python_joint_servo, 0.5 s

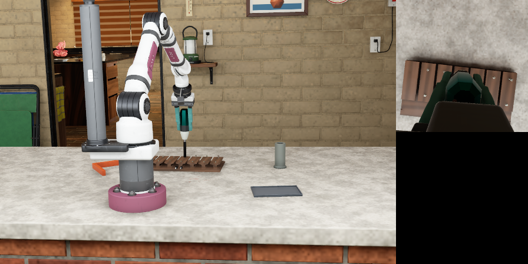R joints 11 33 96 -2 38 -24, 499 -78 143, 32 1 -95, -4 -100 -3, 33. Camera -1460 -347 487, 98 11 -18, 11 -99 -2
arm.servo_j([0.192, 0.580, 1.668, -0.028, 0.658, -0.421])
arm.gripper.move(0.033)

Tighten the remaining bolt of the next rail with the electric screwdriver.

arm.servo_j([0.184, 0.583, 1.666, -0.057, 0.662, -0.386])
arm.gripper.move(0.000)
